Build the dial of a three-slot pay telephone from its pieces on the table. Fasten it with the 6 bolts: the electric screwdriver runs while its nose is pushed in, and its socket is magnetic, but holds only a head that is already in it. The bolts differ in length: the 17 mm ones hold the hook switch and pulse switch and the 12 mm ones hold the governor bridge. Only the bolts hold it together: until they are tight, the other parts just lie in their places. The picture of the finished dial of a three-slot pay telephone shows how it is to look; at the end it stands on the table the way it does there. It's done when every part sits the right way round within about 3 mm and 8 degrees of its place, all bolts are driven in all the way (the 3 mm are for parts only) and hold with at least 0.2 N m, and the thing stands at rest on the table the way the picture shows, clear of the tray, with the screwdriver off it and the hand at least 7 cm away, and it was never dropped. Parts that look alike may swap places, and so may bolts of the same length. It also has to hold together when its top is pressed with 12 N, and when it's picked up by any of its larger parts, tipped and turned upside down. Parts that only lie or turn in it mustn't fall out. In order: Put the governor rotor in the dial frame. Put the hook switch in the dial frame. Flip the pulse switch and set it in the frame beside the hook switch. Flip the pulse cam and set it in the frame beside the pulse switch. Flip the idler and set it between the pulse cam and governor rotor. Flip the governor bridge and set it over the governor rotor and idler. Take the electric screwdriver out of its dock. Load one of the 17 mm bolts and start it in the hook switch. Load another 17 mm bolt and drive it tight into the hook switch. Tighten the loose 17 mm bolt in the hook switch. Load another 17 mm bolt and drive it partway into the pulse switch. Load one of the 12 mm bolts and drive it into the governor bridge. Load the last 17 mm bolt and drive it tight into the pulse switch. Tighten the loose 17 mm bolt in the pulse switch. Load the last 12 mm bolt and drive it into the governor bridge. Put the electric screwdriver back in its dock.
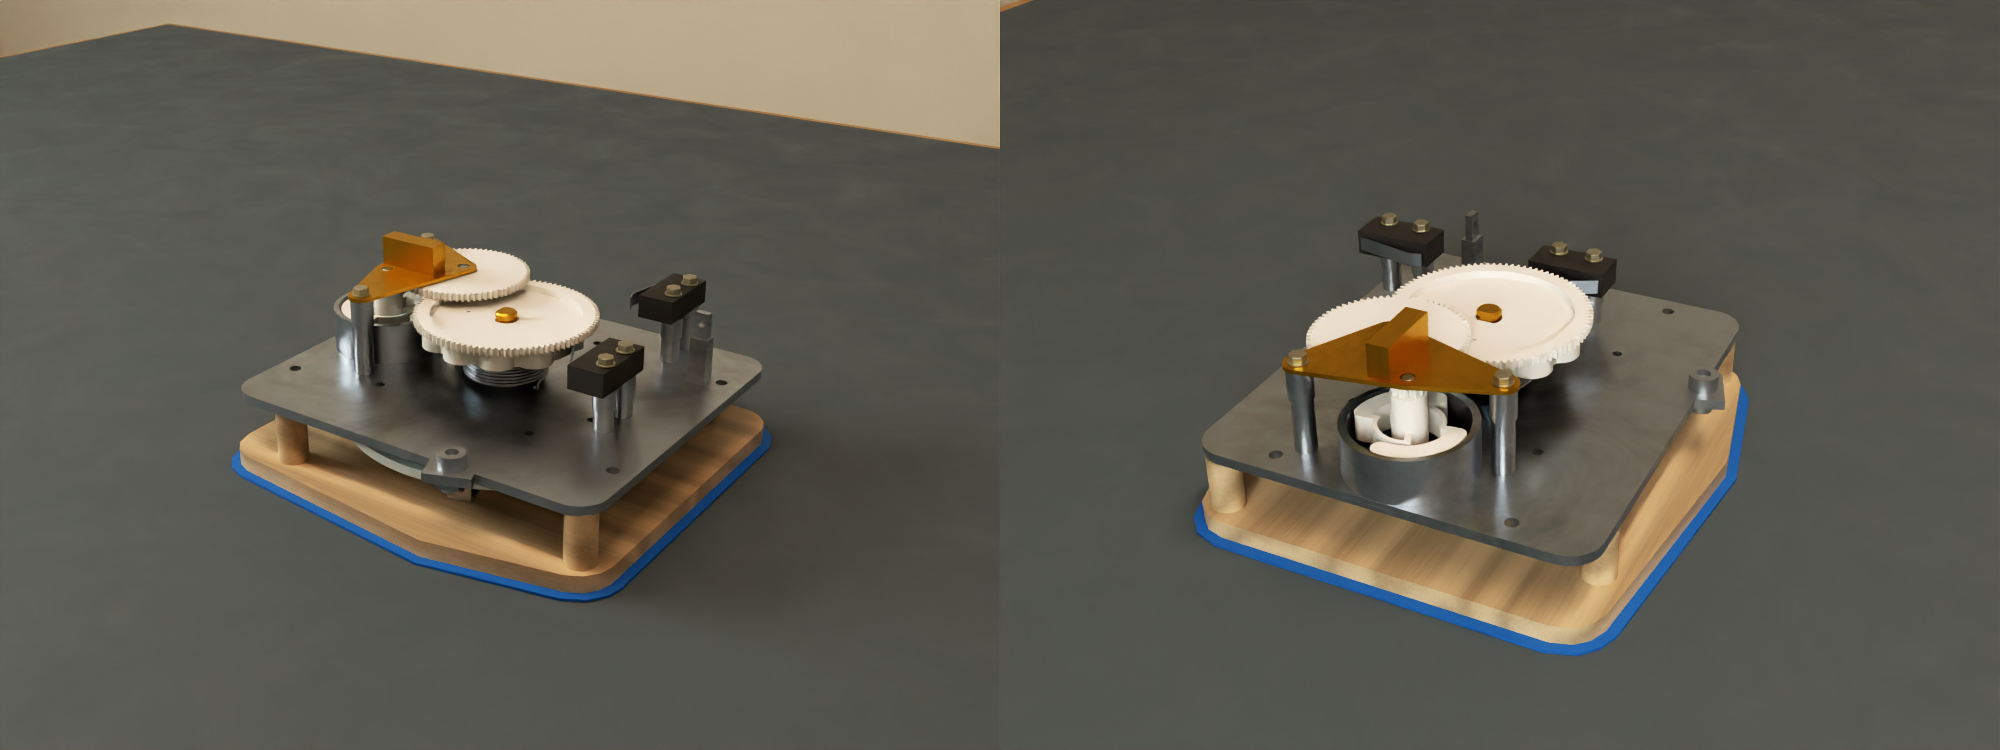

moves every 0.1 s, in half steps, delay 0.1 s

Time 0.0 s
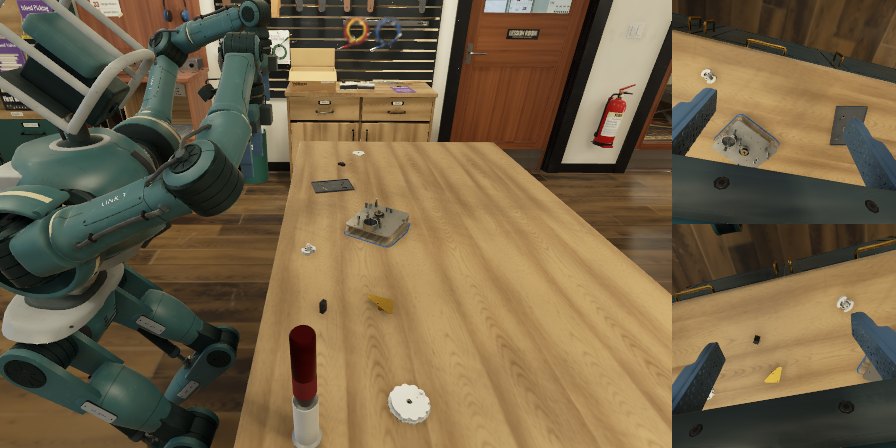C530 R455575440500600500498500600110e452554372 L448563517500600500498500600110e381531542

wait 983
R500492500 L500492500
R500478500e500478500 L500478500e500478500
R500460500e500458500 L500460500e500458502
R500448500e502446498 L500448500e500444502
R500446500e502444500 L500446500e500442502
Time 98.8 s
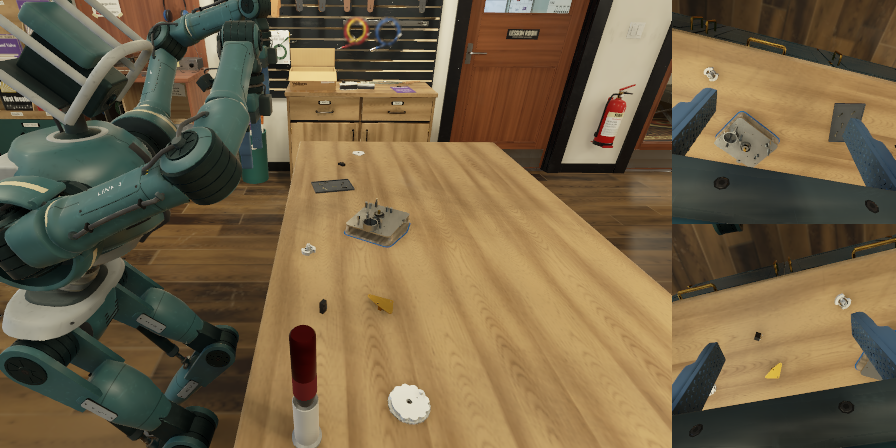C530 R455569440500600500498500600110e452550372 L448557517500600500498500600110e381527542

R500446500e502444500 L500446500e500442504
R500452500e504450500 L500452500e500448506
R500466500e506464500 L500466500e500460506
hold
hold
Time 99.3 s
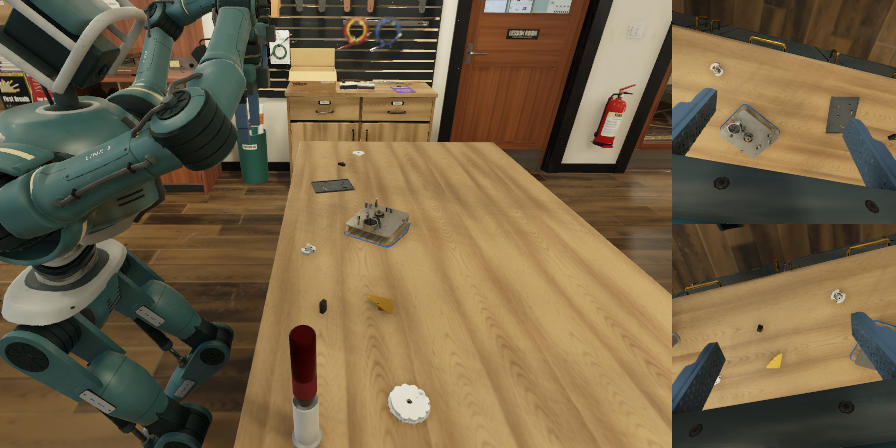C530 R455558440500600500498500600110e452537372 L448545517500600500498500600110e381514542

hold
hold
hold
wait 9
L498500502
L496502506498498498500
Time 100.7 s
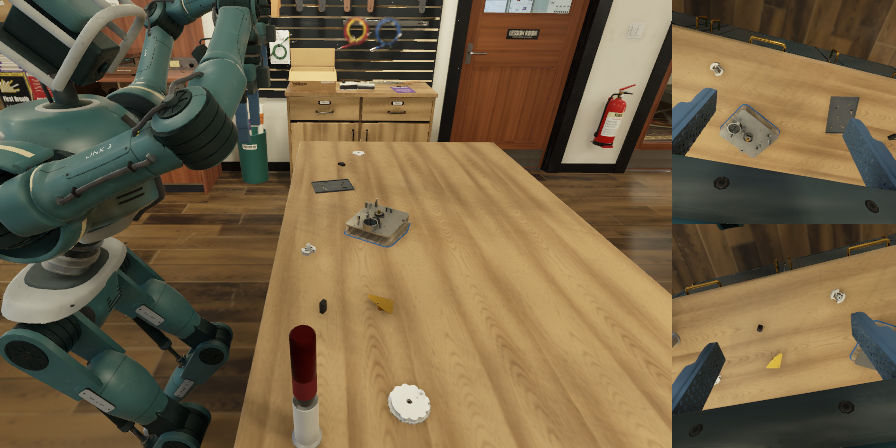C530 R455558440500600500498500600110e452537372 L448545517500600500498500600110e381513542

L495504512494496496500
L493506517490494495500
L492508521487492493500e476526522
L492510525485492491500
L492514525481492489500e470542530
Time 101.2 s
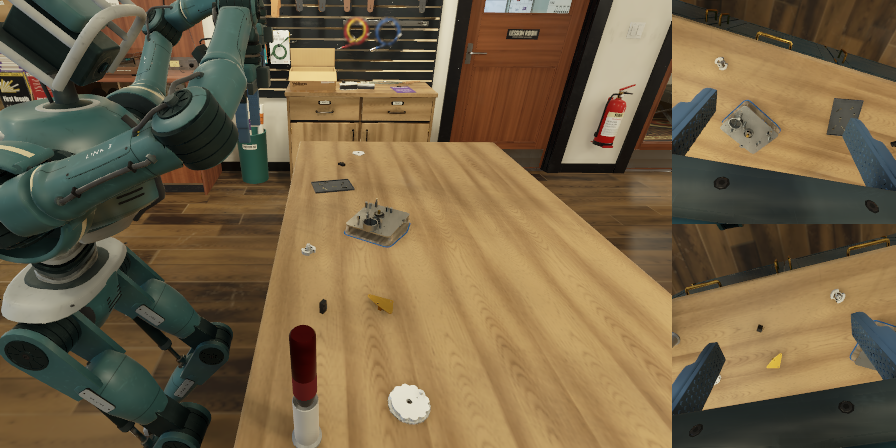C530 R455558440500600500498500600110e452537372 L447547521505600493494508599110e377518546

L492520525477492488500
L494524521475492488500e473562538
L499528514473494488500
L502532506473496488500e489574535
L510536495471500488500
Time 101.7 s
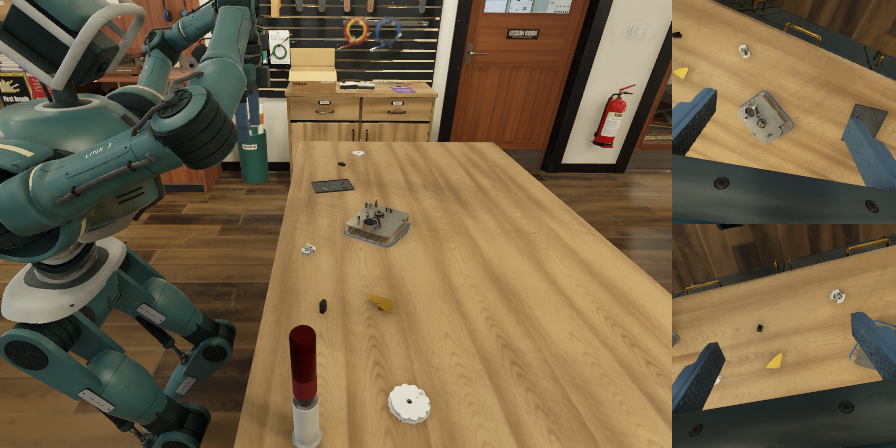C530 R455558440500600500498500600110e452537372 L445553526517594472490530595110e371532556

L515534483469504488500
L522532468467508487500
L527528456469512486500
L532526441471516490500e549578512
L539530433477518494500e571578506
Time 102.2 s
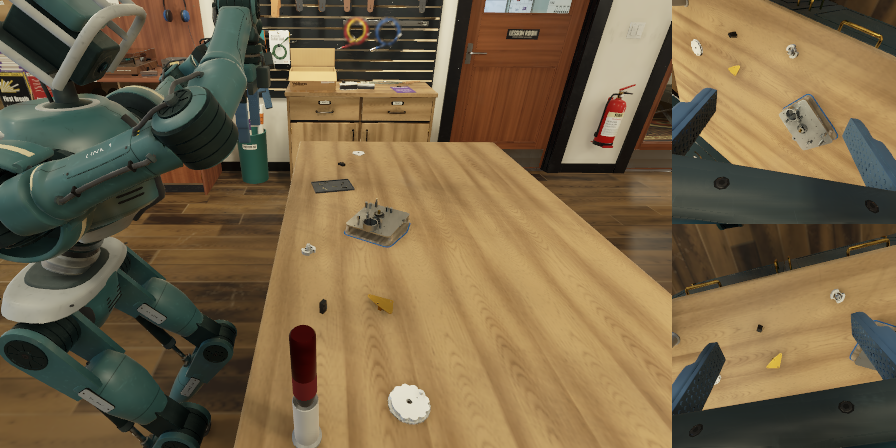C530 R455558440500600500498500600110e452537372 L450561519524580446500556583110e374555563

L547546434484518501500e584576499
Re500498500 L553562438494516506500e588556491
L553574440503516512500e587540485
L553578436513516513500e596532476
L553572428517518513500e598516470
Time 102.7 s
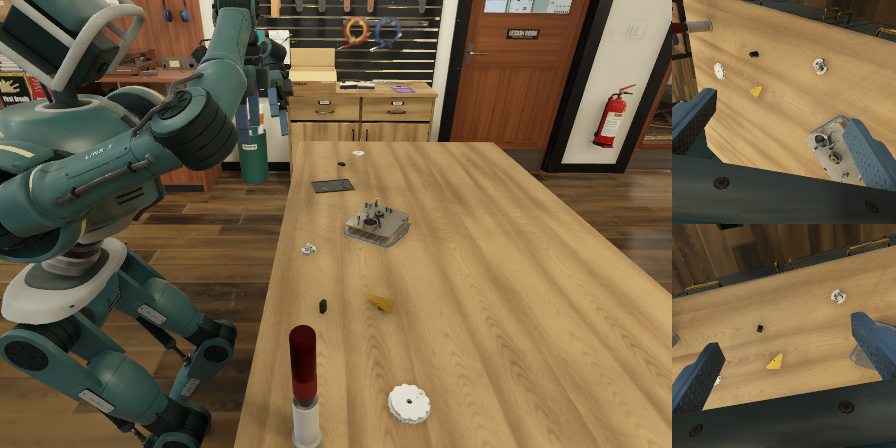C530 R455558440500600500498500600110e452537372 L462575503512577437510563577110e394572563

L543570430521518508500e586508467
L535564433525518506500e582500466
L529556436528518504500e577490462
L525550440530516502500e573484458
L522544446532516499500e565478459
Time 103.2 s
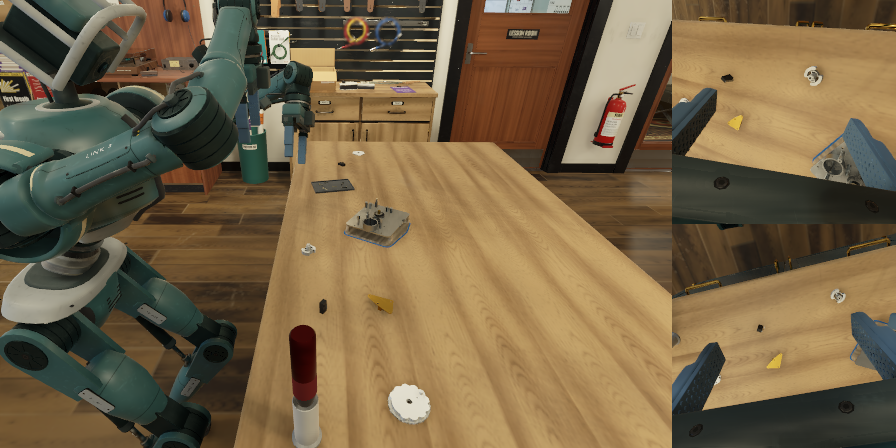C530 R455558440500600500498500600110e452537372 L472592485497589454519546587110e418574554

L518542454532516497500e559474459
L517536463532514496500e551472460
L516528471530512494500e543470463
L514522477527510492500e535470465
L513520483525510492500e530474468
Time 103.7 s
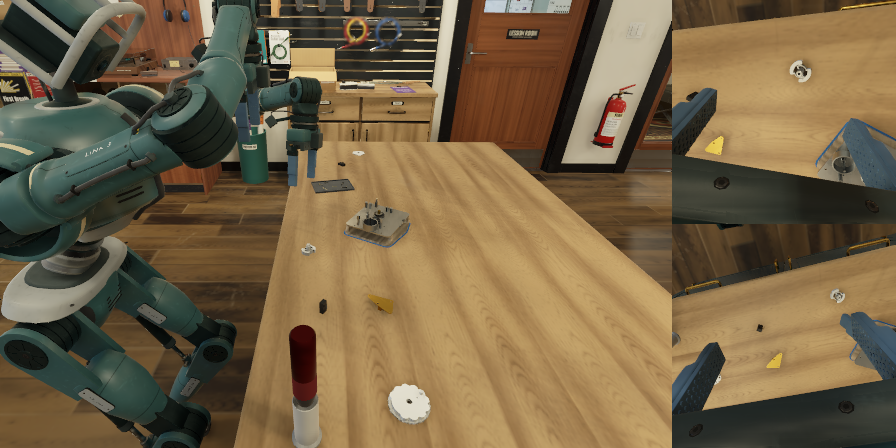C530 R455558440500600500498500600110e452536372 L477601475495598481532519593110e433567543

L511516487522508494500
L509510491518506495500e518480477
L508504495514504495500
L506506498510504497500
hold
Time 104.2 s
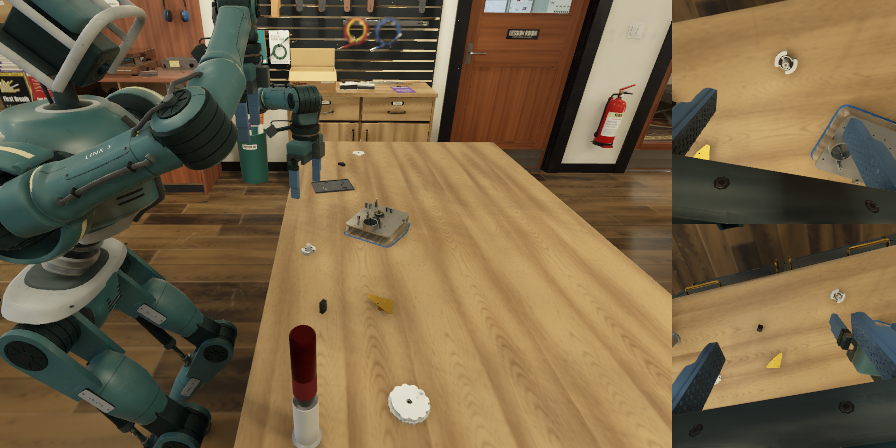C530 R455558440500600500498500600110e452537372 L480605472500600499538502593110e439561536

hold
hold
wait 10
L500502500500500500460
L500506500500500498460
L500516500500500500460
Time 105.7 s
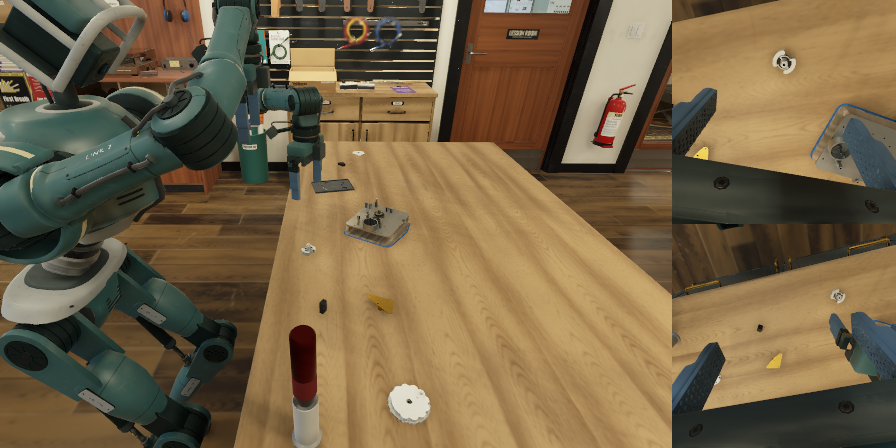C530 R455558440500600500498500600110e452537372 L480605472499600499538501592107e440561535

L500530500502500500460e500504502
L500544498500500500460
L500558498500500500460
L500572500500500500460
L500578500500500498464
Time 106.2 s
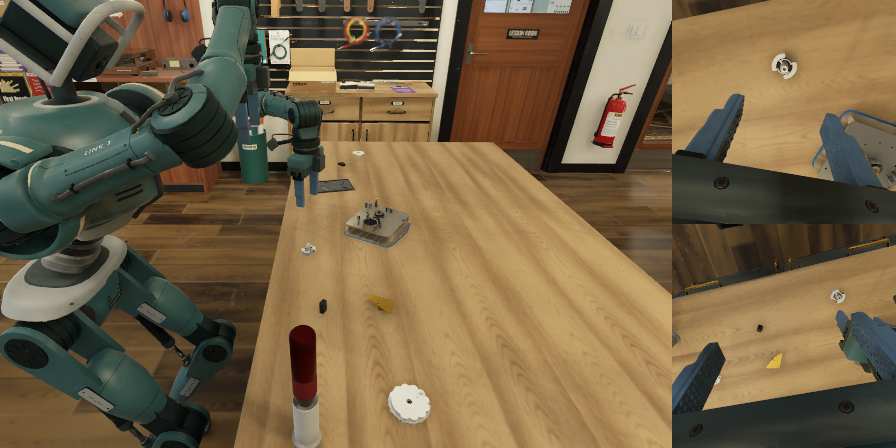C530 R455558440500600500498500600110e453536372 L480614472500600500538500592062e439564535

L498580500
L500566500
L500550500
L502532498
L500520500
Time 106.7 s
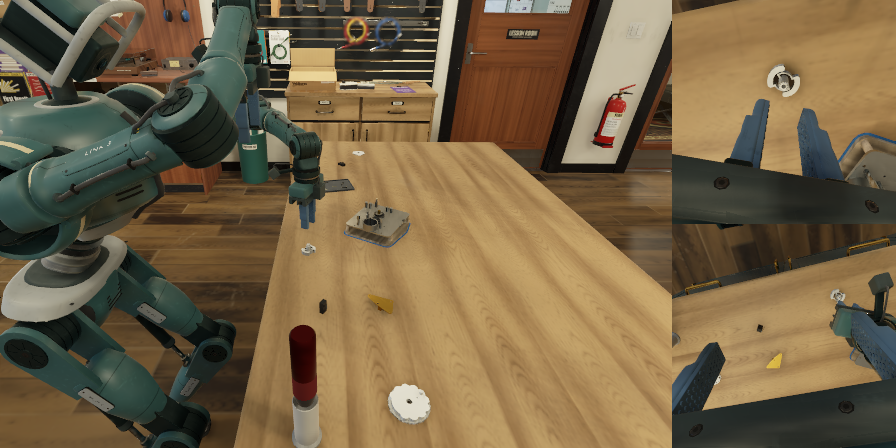C530 R455558440500600500498500600110e453536372 L480632472500600500538500592026e439573536

hold
hold
hold
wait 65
L500504500
L500510500
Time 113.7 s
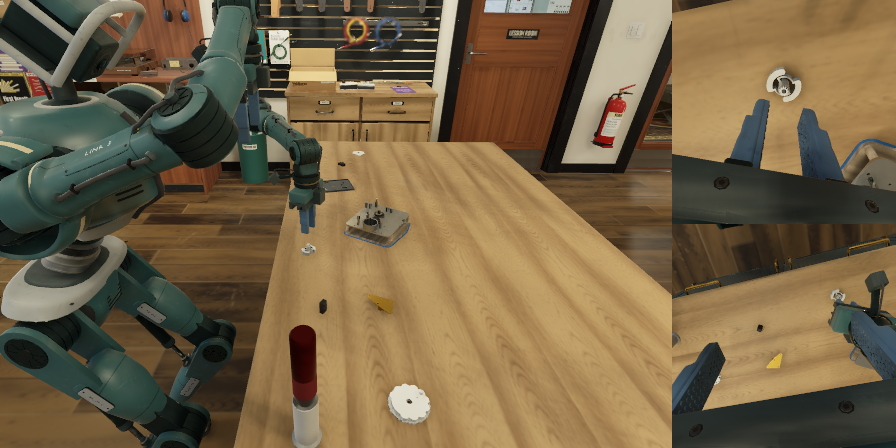C530 R455558440500600500498500600110e453536372 L480634472501600500538500592026e439574535

L500520500
L500532500
L500542500
L500542500500500502500
L500538500
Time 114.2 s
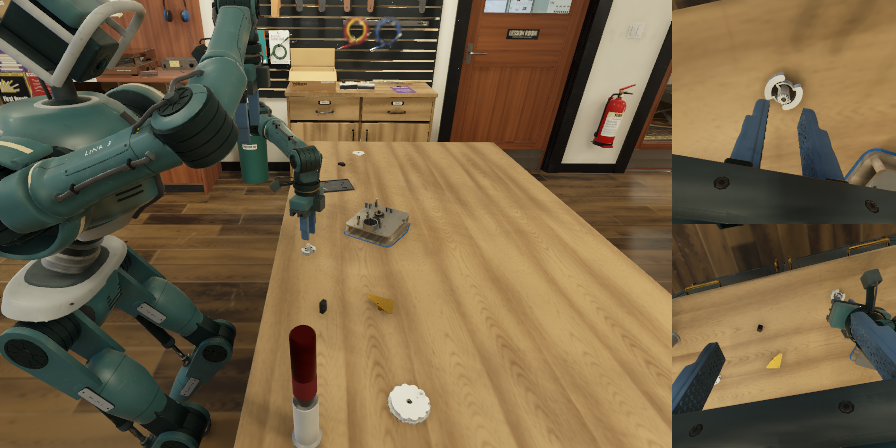C530 R455558440500600500498500600110e453536372 L480641472500600500538500592026e439577535

L500532500
L498524500
L498516500
L500508500
hold
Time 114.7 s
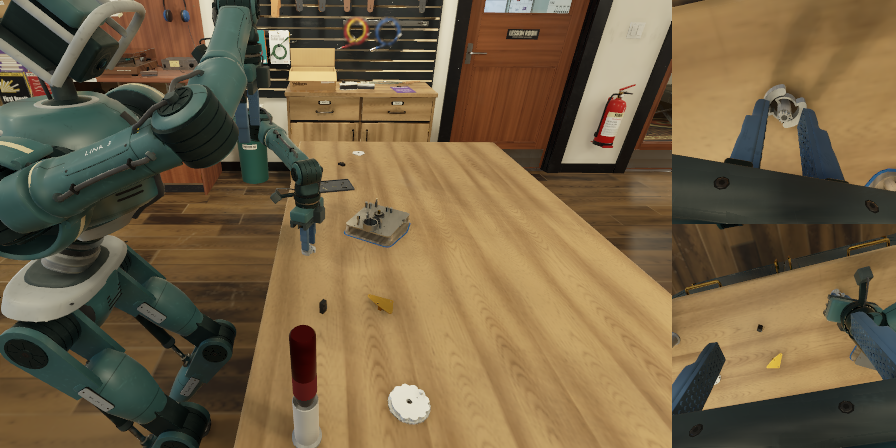C530 R455558440500600500498500600110e453536372 L480648472500600500538500592026e439580534

hold
L500500500500500500474
hold
hold
hold
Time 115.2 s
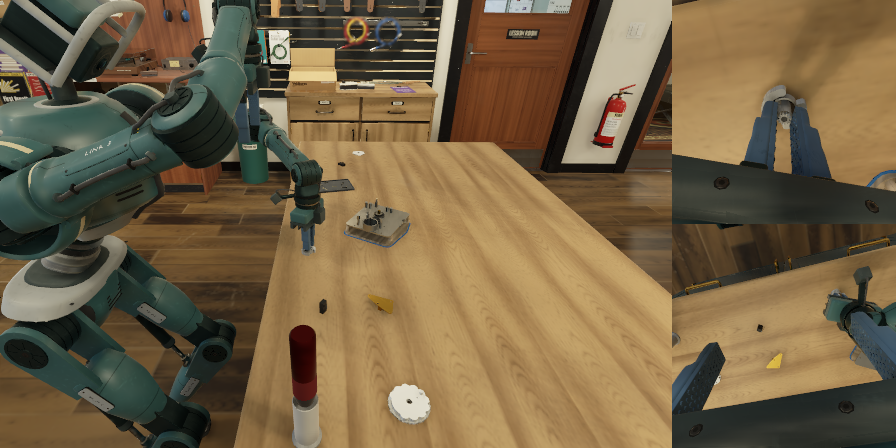C530 R455558440500600500498500600110e453536372 L480649472500600500538500592012e439581534

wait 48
L500496500
L500490500
L500480500
L502470500
L506458504500496500500
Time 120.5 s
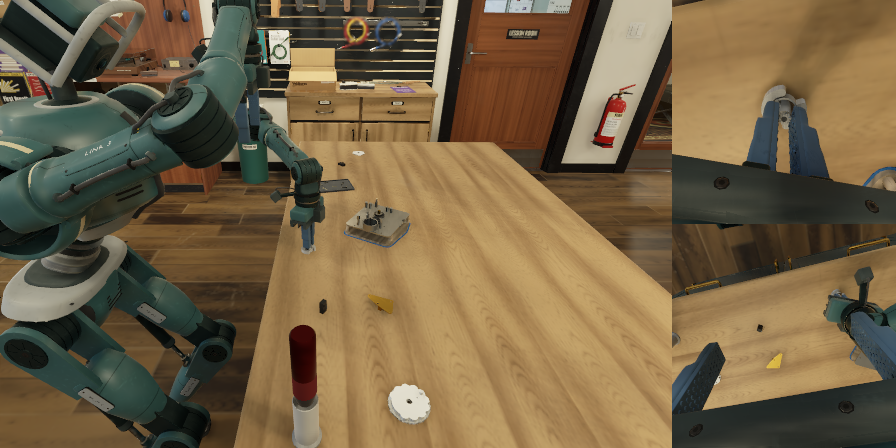C530 R455558440500600500498500600110e453536372 L480647472500600500538500592011e439580534

L513450507500492500500
L525444512500484500500e504470502
L537444517500476500500
L552442524500466500500
L564444529500458500500
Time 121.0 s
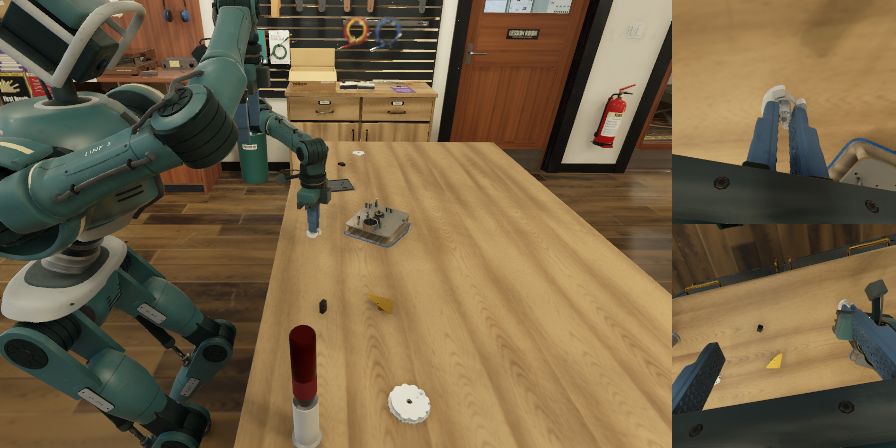C530 R455558440500600500498500600110e452536372 L485634474500600500528500596011e440574535

L573450534502452500500
L579460536502448500500
L579470536500448498500
L577480536500450498500
L579494538502448498500e525490460
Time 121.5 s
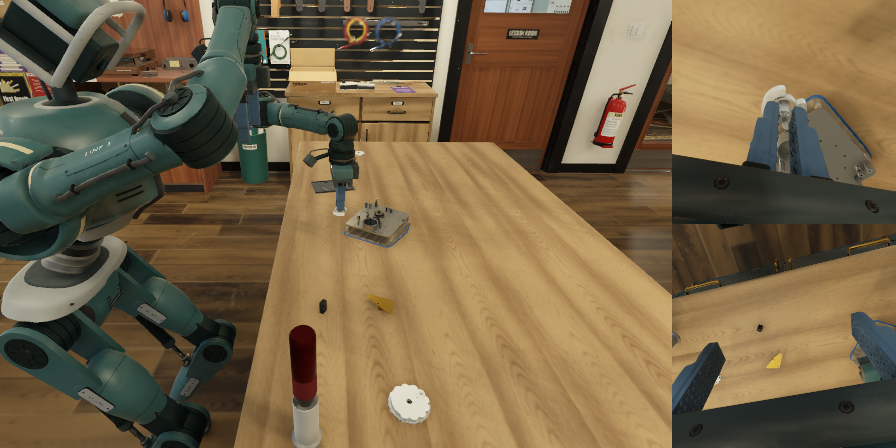C530 R455558440500600500498500600110e452536372 L503622483499600500485500599011e444569529

L579506538502448500500
L567516533500456498500
L550520524500468498500
L533526515502478498500
L523526508502486500500
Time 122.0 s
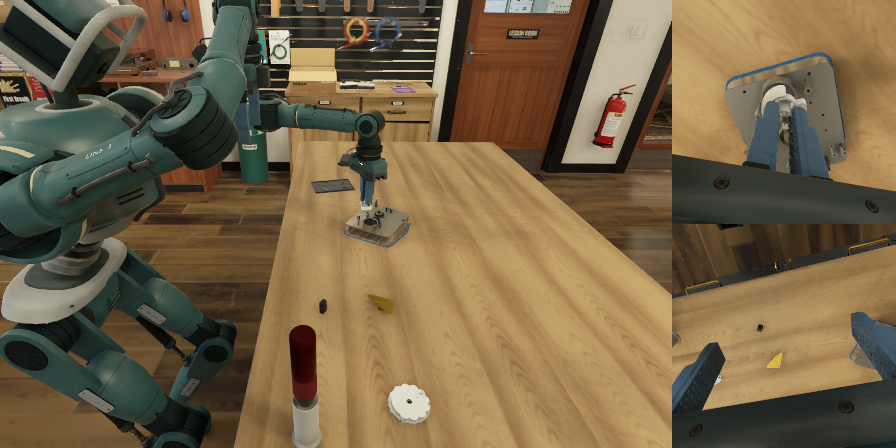C530 R455558440500600500498500600110e452537372 L521623492500600500447500585011e450569518

L512520505
L504512502
L500506500500500498500
L500502500
hold
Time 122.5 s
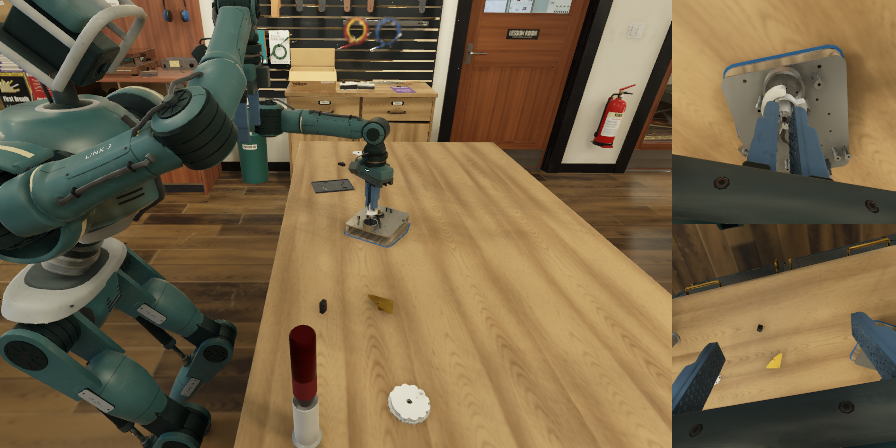C530 R455558440500600500498500600110e452537372 L524628493500600500442500582011e452571514

hold
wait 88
L500502500
L500506500
L500512500
L500514500500502500500
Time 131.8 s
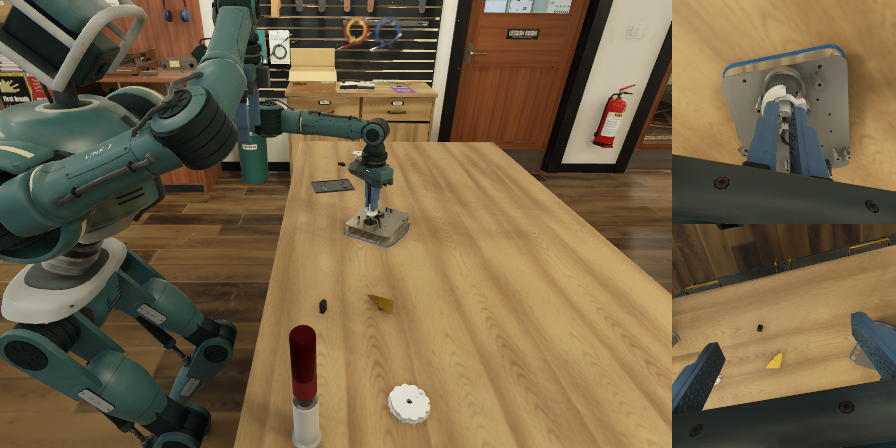C530 R455558440500600500498500600110e452537372 L524628493500600500442500582011e452571514

L500512500
L500508500
hold
hold
hold
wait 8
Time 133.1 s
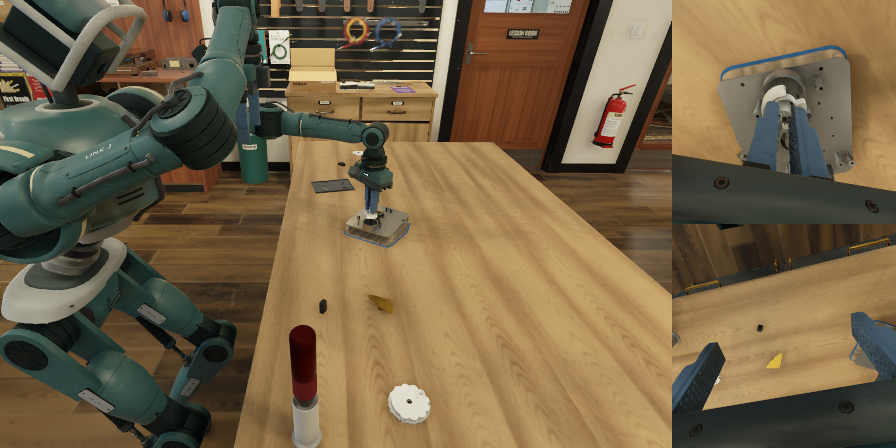C530 R455558440500600500498500600110e452537372 L524631493500600500443500582011e452572514

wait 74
L500502500
L500504500
L500506500
L500506500
L500506500
L500508500
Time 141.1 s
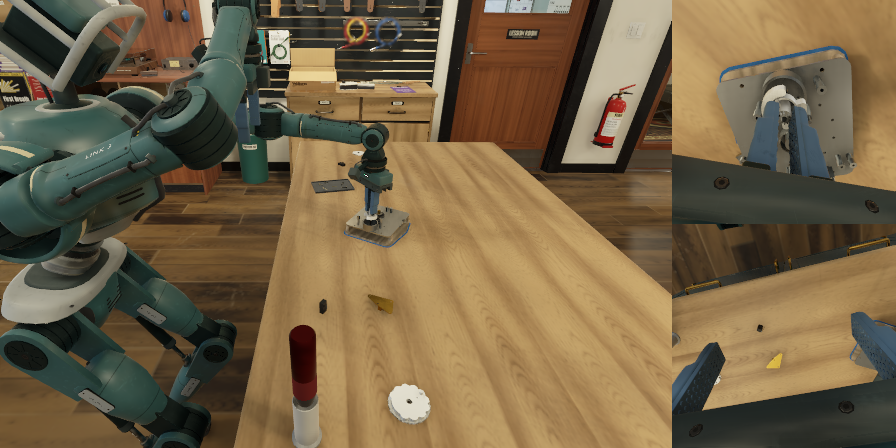C530 R455558440500600500498500600110e452537372 L524632493500600500443500582011e452573514

L500510500
L500510500
L500510500
L500510500
L500510500
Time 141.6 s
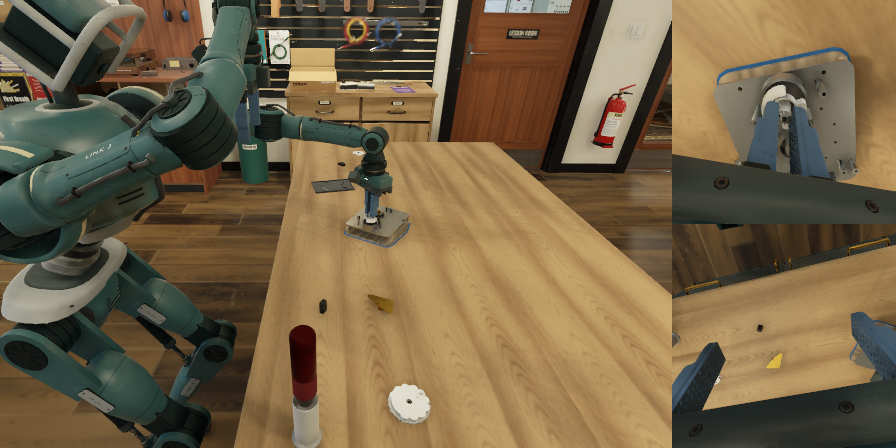C530 R455558440500600500498500600110e452537372 L524634493500600500443500582011e452574514

L500510500
L500512500
L500512500
L500512500
L500510500
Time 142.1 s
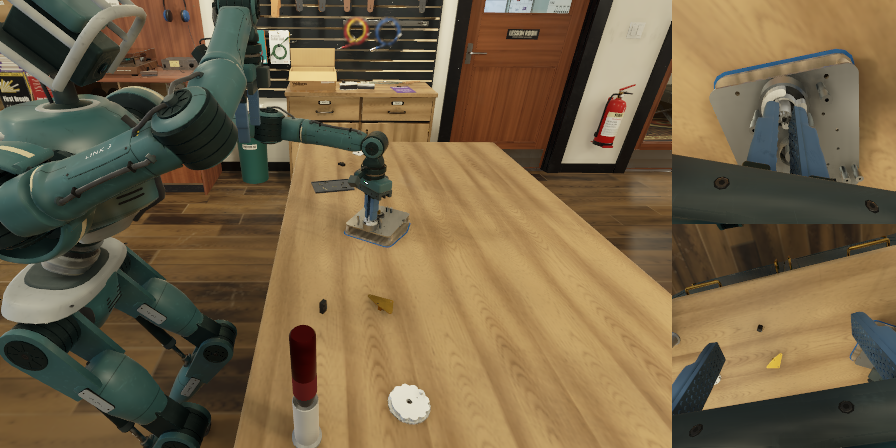C530 R455558440500600500498500600110e452537372 L524637493500600500443500582011e451576513

L500510500
L500510500
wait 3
L500500500
hold
hold
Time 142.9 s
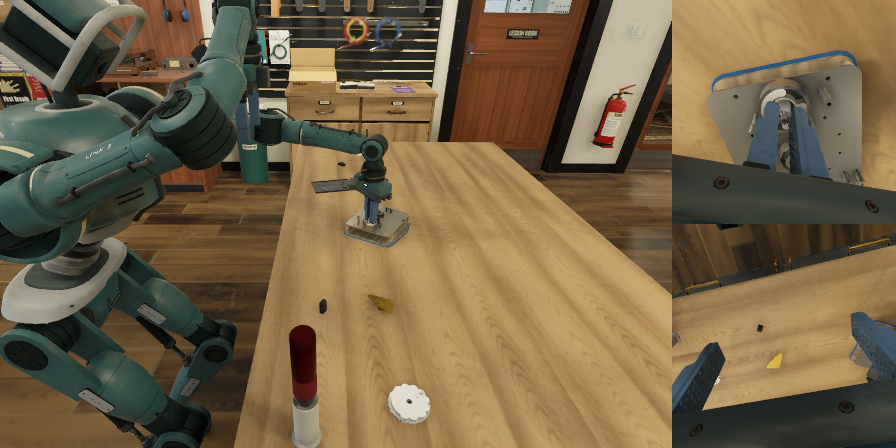C530 R455558440500600500498500600110e452537372 L524639493500600500443500582011e452577513

hold
hold
hold
hold
hold
hold
hold
hold
L500500500500500500514
L500500500500500500507
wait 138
L500496500
L500488500
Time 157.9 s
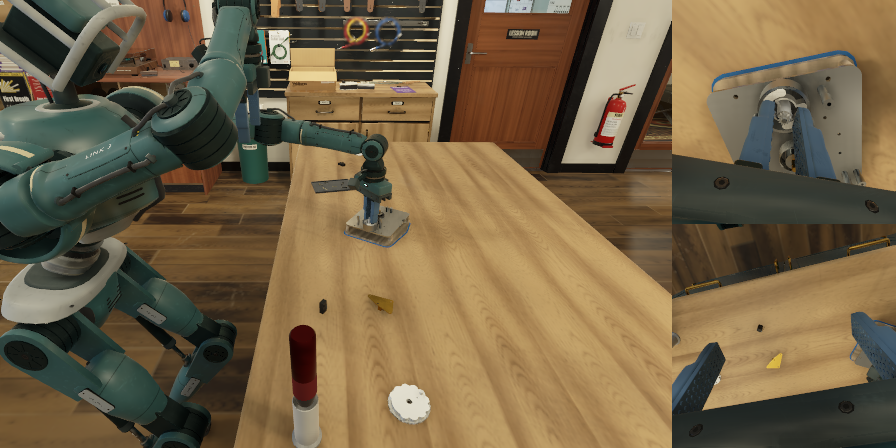C530 R455558440500600500498500600110e452537372 L524639493500600500443500582018e452577513

L500476500
L500468498
L495466490500498500500
L492466479500496500503
L485472463500494500500
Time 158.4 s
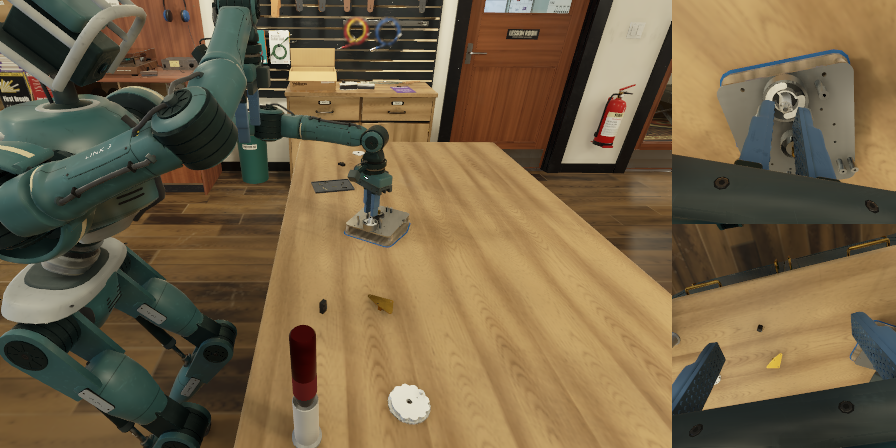C530 R455558440500600500498500600110e452537372 L523632492500600500442500581018e451574514

L478480446500494500500
L468490428500492500500
L465498414500490500500
L463504407500488502500e508500479
Re500500500 L462508405500488502500
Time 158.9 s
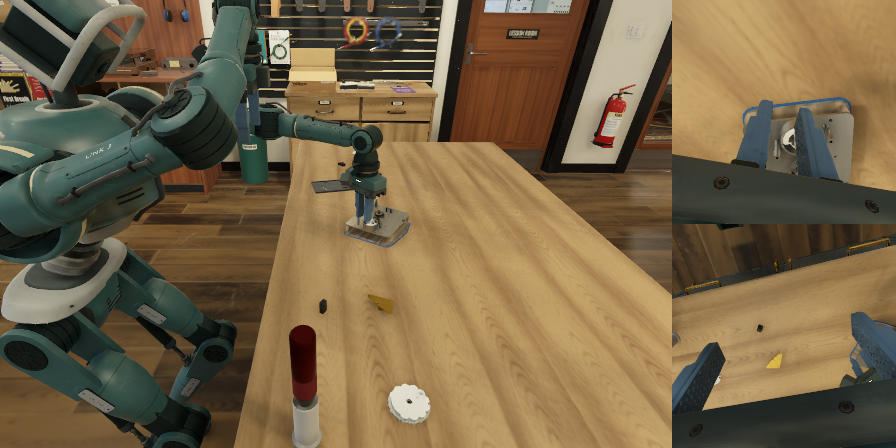C530 R455558440500600500498500600110e452537372 L517628475501600501436500577021e452573514

L462506405500488500500e509504467
L462504405498488500500
L461510411498488500500
L465506414500488500500
L463504411500488500500
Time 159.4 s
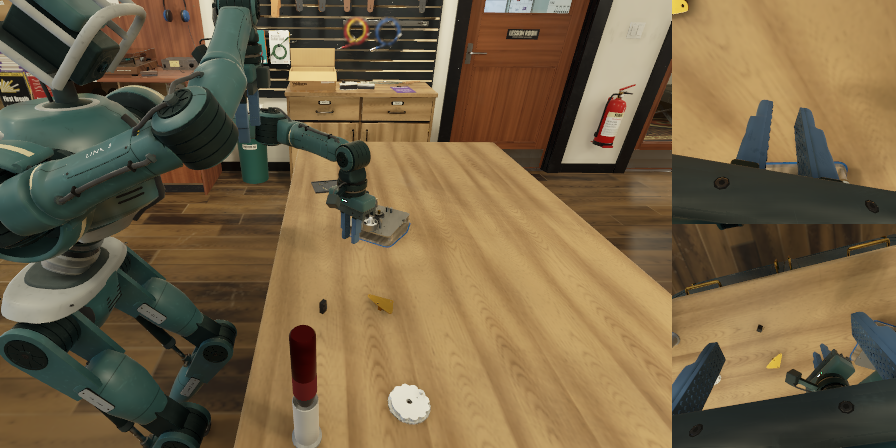C530 R455558440500600500498500600110e452537372 L507630451500600500428500569021e454574505

L462506405500490500500e510500445
L462506405498490500500
L463504407498488500500
L463504409500488500500
L465508412500488500500
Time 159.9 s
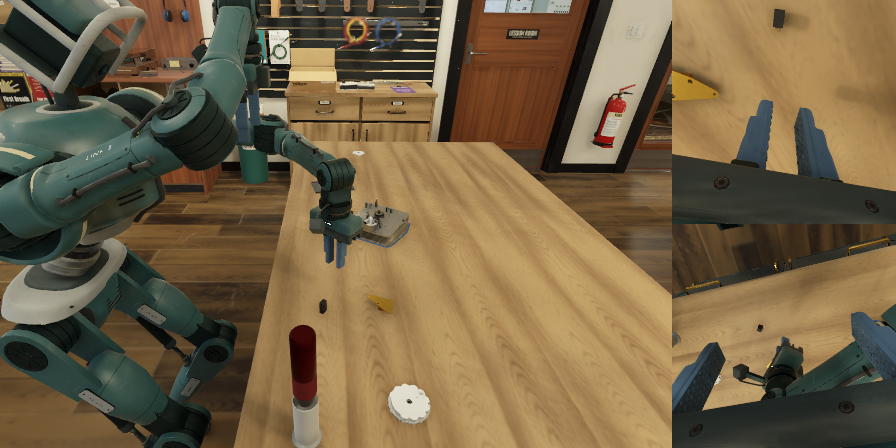C530 R455558440500600500498500600110e452537372 L497631426500600500421500562021e456575491

L470514426500490500500
L477518442498492500500
L485520463
L490518479500498500500
L495514490e499500490
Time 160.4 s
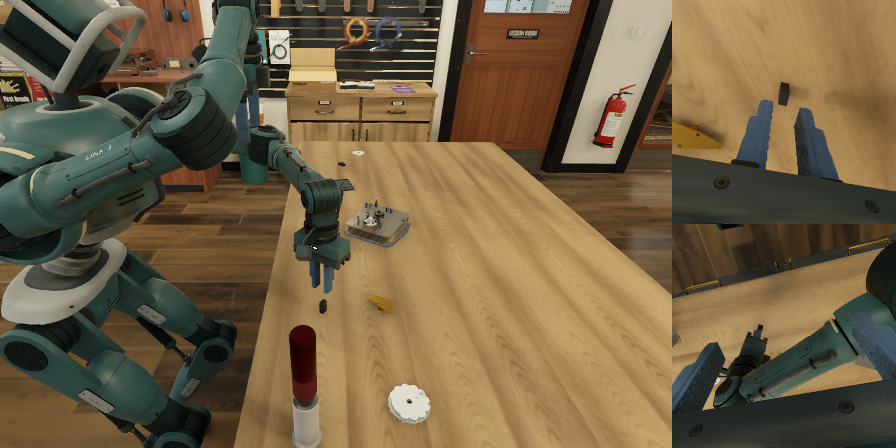C530 R455558440500600500498500600110e452537373 L491635411500600500417500556021e456578478

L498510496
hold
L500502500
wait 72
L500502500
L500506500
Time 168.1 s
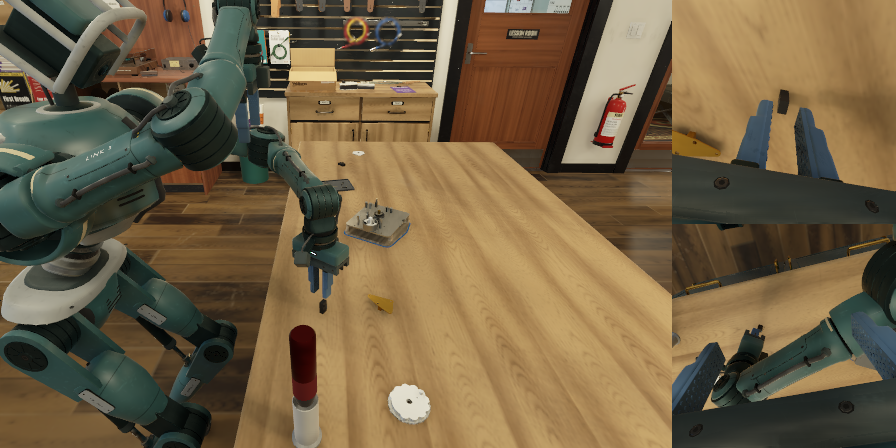C530 R455558440500600500498500600110e452537373 L491637410500600500417500556021e455578476

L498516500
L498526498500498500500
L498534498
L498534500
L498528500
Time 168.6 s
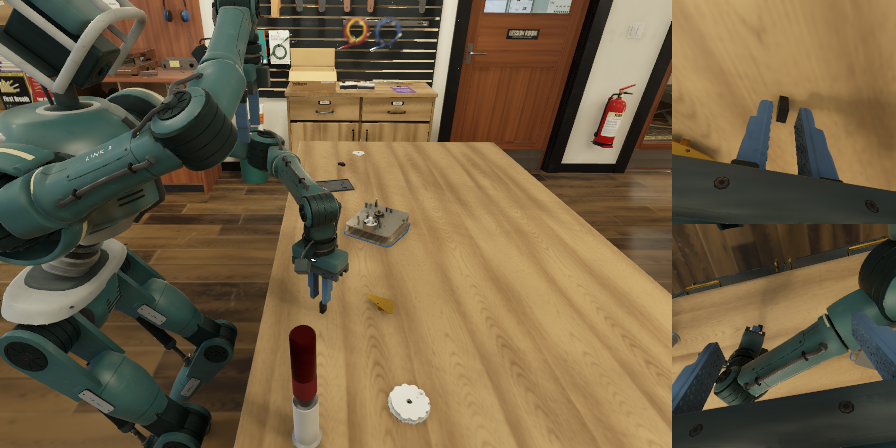C530 R455558440500600500498500600110e452537373 L490642410500600500417500555021e455581476

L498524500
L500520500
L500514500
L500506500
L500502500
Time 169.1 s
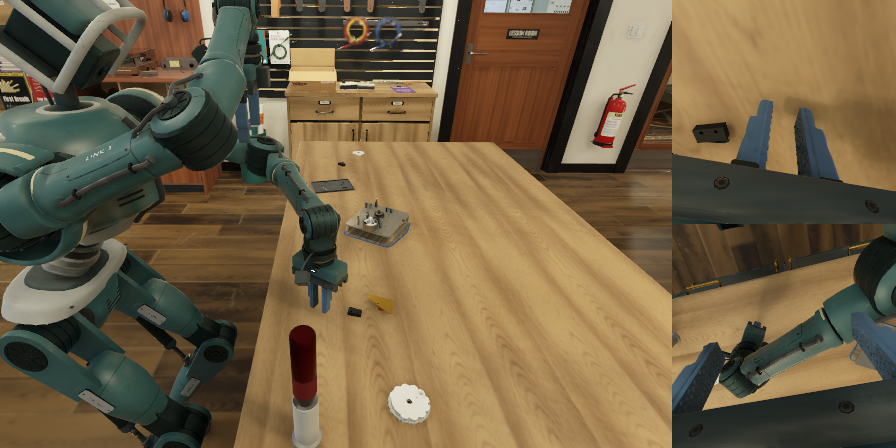C530 R455558440500600500498500600110e452537373 L490648410500600500417500555021e454584475

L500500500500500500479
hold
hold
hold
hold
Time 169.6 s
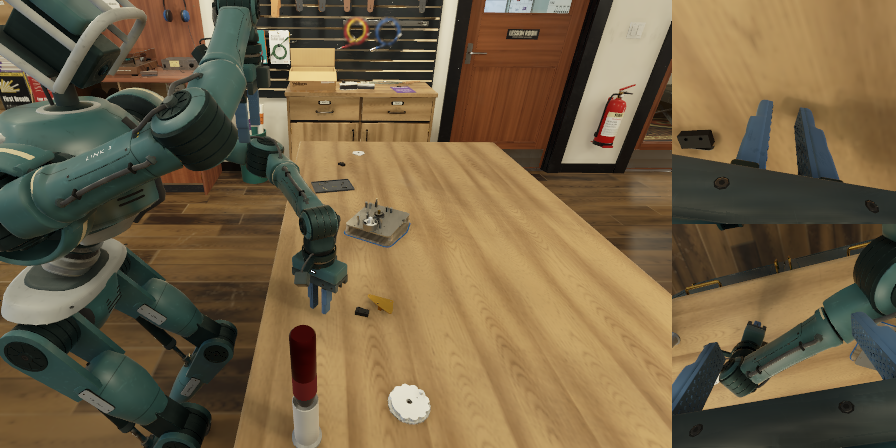C530 R455558440500600500498500600110e452537373 L490648410500600500417500555021e454584475

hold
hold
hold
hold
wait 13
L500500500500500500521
